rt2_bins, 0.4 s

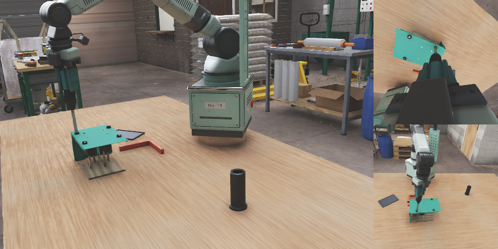R 415 381 289, 5 -11 -99, 99 -15 7, 34. Camera -294 1335 479, 30 -91 -29, -95 -30 -5

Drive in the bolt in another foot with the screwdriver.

0 128 125 129 132 129 128 191
